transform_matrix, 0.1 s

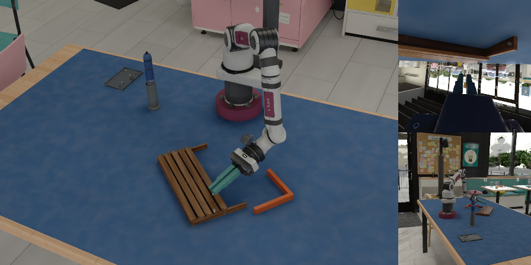R 486 144 71, 85 -41 -34, 44 90 1, 6. Camera 1446 665 1130, -68 -40 -61, -46 88 -6
matrix: -0.297 0.438 0.848 0.486 0.157 0.899 -0.409 0.144 -0.942 0.012 -0.335 0.071; gripper: 0.006

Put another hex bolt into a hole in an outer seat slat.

matrix: -0.257 0.325 0.910 0.500 0.105 0.946 -0.308 0.176 -0.961 0.017 -0.277 0.063; gripper: 0.000
